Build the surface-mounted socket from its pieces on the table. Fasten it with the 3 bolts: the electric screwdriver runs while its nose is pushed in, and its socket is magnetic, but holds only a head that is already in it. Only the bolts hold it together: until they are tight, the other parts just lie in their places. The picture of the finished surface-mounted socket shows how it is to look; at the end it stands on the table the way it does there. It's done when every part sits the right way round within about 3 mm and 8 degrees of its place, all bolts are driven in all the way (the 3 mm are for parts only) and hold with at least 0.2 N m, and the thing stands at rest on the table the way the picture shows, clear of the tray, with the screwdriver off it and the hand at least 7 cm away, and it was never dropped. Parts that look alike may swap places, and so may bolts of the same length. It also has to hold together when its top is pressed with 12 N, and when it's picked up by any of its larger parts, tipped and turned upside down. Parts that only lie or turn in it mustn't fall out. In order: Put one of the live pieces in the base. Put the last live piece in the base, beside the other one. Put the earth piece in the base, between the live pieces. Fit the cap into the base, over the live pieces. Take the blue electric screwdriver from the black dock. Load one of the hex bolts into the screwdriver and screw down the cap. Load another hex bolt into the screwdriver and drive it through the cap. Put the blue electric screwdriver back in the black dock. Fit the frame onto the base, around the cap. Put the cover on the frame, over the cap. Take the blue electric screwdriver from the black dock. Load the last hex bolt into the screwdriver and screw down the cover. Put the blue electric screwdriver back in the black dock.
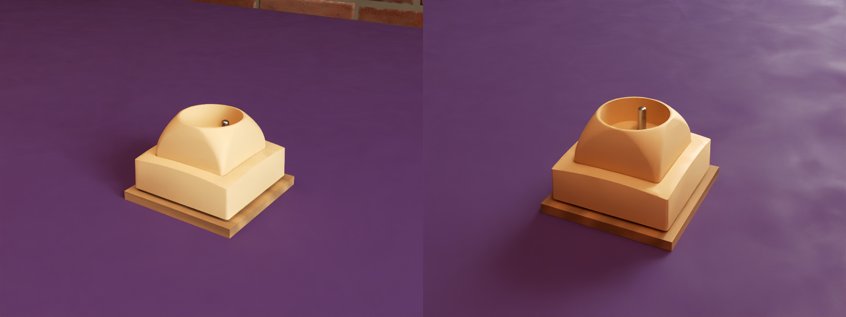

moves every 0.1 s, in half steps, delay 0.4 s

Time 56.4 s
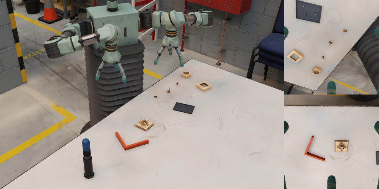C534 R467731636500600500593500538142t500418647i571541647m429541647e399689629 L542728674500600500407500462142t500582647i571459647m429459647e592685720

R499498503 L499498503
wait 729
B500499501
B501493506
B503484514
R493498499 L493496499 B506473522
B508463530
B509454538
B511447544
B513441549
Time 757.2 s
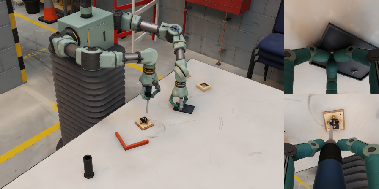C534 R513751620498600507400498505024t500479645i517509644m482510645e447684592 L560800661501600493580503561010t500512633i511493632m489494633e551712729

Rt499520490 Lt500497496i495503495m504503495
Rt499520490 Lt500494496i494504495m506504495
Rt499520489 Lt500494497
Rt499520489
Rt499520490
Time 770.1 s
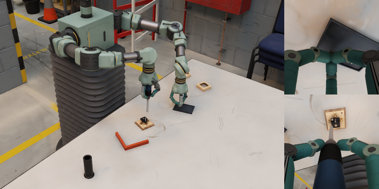C534 R513749621501600510400501505024t500479645i516509644m482510645e445683591 L559794661501600493580504560000t500507634i507496634m494496633e551708731

R494474548523500477500t498520490 L457482491456574509500
R504508538513500487500t498520490 L457484491452574504500
R509526528t498520490 L457484491448572502500
R510528520t498520490 L458484492445570498500
R507520512t498520490 L458484492442568494500
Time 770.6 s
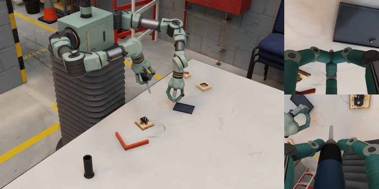C534 R509733633526591532403524510024t500479645i516509644m482510645e431687583 L550787658488597477595517525000t500507634i507496634m494496633e553708739

R501510507t498520490 L457484491440564488500
Rt498520490 L456486489437562488500
Rt498520490 L454486490435558485500
Rt498520490 L457488491432554482500
Rt498520490 L460488491434548481500
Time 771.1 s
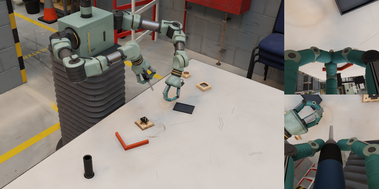C534 R511737639531588537405529511024t500479645i516509644m482510645e432693582 L541783655468583454592516464000t500507634i507496634m494496633e553717751

R498496501t498520490 L464488493440540481500
Rt498520490 L469490493450530485500
Rt498520490 L478492494466520489500
Rt498520490 L488494497479512493500
Rt498520490
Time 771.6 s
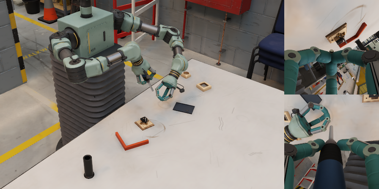C534 R511738639531588537405529511024t500479645i516509644m482510645e432693582 L531780652452560436568479429000t500507634i507496634m494496633e549730759

Rt498520490
Rt498520490 L496498501
Rt498520490
Rt498520490
Rt498520490
